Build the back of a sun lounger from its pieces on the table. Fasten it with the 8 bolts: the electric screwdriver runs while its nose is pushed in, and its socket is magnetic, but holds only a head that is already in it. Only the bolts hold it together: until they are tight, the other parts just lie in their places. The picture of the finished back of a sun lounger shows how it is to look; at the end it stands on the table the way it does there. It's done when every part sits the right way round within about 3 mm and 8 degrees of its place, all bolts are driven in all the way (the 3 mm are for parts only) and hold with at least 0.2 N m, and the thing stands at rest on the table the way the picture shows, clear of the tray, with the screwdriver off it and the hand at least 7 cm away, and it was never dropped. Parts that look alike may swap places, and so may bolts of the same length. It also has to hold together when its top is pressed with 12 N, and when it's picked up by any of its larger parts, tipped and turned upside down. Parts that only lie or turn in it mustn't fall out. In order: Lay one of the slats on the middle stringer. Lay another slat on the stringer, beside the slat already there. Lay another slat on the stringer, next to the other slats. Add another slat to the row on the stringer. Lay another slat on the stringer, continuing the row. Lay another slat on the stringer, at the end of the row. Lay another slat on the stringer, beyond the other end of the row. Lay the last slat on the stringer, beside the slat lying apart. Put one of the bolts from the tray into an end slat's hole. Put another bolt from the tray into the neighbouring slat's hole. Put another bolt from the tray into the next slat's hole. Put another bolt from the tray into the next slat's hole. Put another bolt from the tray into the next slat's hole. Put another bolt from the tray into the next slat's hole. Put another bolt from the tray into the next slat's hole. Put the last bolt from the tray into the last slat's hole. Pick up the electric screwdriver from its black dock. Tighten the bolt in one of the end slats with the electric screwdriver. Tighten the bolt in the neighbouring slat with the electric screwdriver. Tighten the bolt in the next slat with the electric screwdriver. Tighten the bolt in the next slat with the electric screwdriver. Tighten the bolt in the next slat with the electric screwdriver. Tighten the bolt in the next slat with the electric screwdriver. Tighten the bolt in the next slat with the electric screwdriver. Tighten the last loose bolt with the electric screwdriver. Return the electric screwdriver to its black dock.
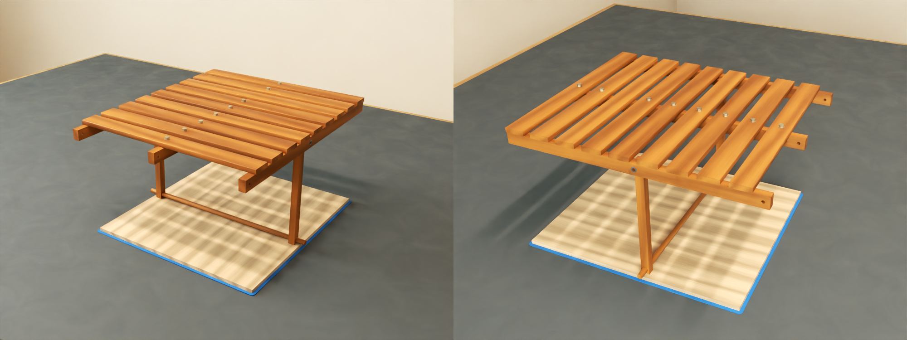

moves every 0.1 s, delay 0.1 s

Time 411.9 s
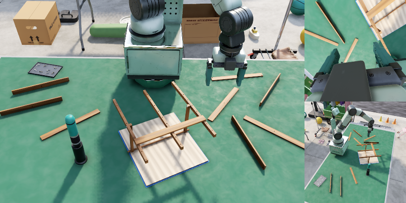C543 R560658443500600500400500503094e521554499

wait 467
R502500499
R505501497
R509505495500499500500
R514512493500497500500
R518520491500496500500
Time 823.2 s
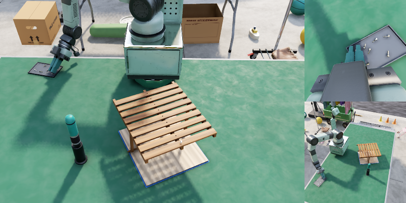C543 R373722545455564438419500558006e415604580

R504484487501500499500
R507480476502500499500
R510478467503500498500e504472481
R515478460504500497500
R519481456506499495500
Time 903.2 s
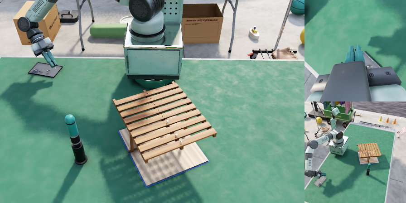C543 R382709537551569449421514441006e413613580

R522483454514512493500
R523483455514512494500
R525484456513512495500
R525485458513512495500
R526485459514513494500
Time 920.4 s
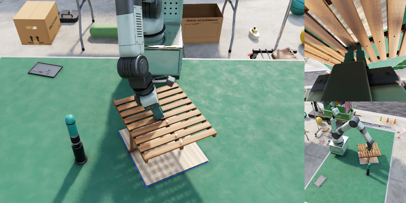C543 R506683430536593504488500599011e482565479

hold
hold
hold
hold
hold
hold
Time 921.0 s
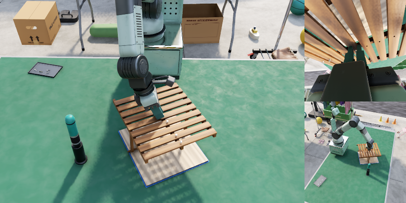C543 R506683430536593504488500599011e482565479

hold
hold
R499499501
R499496501
R496493501
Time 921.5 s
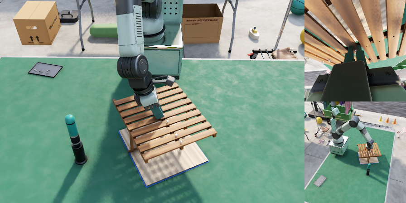C543 R506683430536593504488500599011e481565479

R490489502500499500500
R481486504500498501500
R470487508500495501500
R461491511500491501500
R453494514500487502500
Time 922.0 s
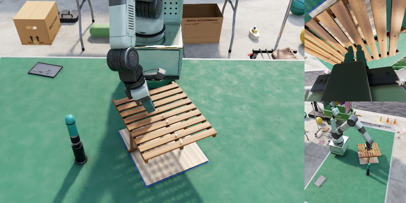C543 R496677432535593506483500598011e479562483

R448497515499484503500
R447499514499483503500
R450500513499483502500
R451501515499482502500
R451501518499482503500
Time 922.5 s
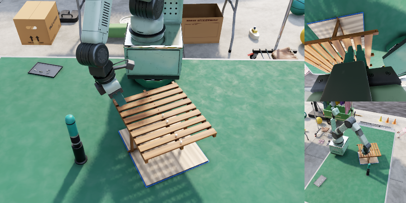C543 R469675439529595513455501589011e470562486

R452500521499482503500
R452499522499482503500
R451501523498482503500
R450502524498482503500
R449502526498482502500
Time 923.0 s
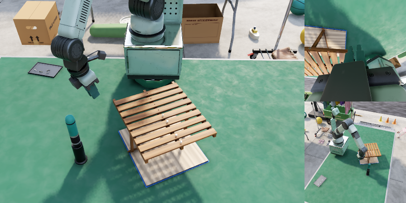C543 R441676452517597519426500567011e459562492

R451502526498482502500
R453501528498482502500
R454501530498482502500e481500519
R456503533497482502500
R456505536497482501500
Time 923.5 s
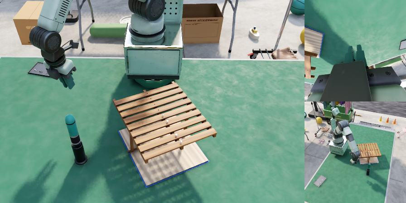C543 R416677467508598519408500539011e449562501

R458506534497482501500
R458506533498482501500
R460506534498482501500
R461506536497482501500
R461507540497482501500
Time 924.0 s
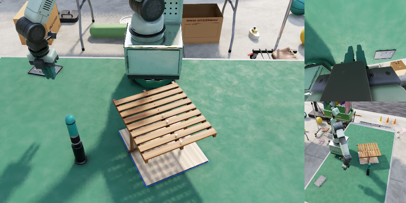C543 R396680483502599516401500511011e441564509

R464509539497482501500
R468510540497482500500
R470511541497482500500
R471511541497482500500
R471512540497482500500
